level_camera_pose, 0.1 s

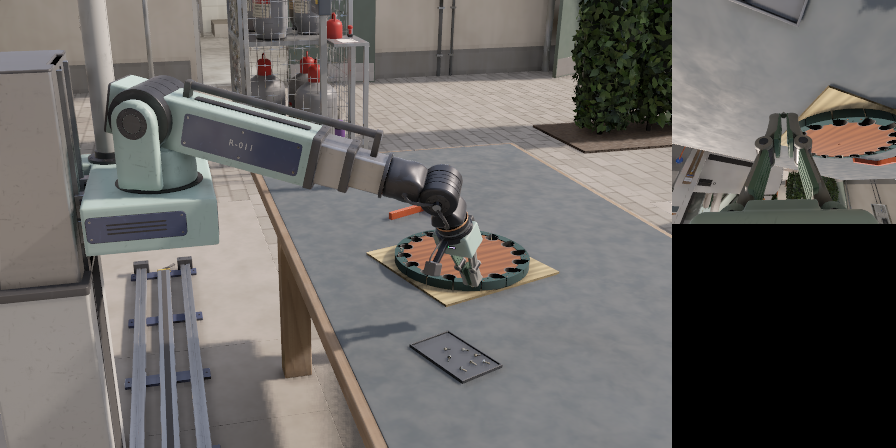R 261 626 1309, 34 89 31, -78 9 61, 6. Base. Camera 728, 0 37 93, 100 1 0
R565657577534589531422509561006 B500500500

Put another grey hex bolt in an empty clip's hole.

R566655590521596516418508557000
